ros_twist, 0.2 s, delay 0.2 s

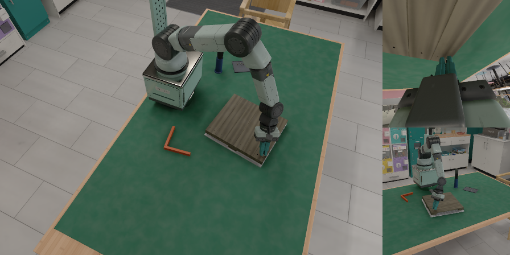R 530 -194 68, 17 -39 -91, 92 40 0, 6. Camera 463 -848 1108, -23 51 -83, 91 41 0

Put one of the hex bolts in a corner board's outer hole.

twist: {linear: {x: -0.001, y: -0.002, z: -0.005}, angular: {x: 0.00, y: 0.00, z: 0.00}}
gripper: {position: 0.000}
